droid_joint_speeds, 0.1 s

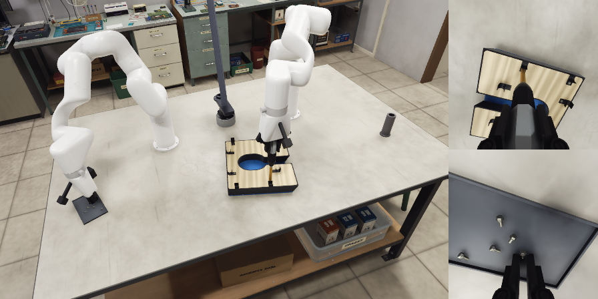R joints -100 23 46 133 -28 38 19, 320 -675 29, -4 5 -100, -79 -62 0, 8. L joints 14 19 24 95 -7 68 39, 517 12 225, -2 -1 -100, 0 -100 1, 29. Camera 1276 -384 923, -74 21 -64, 32 95 -6

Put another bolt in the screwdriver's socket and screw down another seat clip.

[0.00, 0.00, 0.00, 0.00, 0.00, 0.00, 0.00, 0.94, 0.00, 0.00, 0.00, 0.00, 0.00, 0.00, 0.00, 0.99]
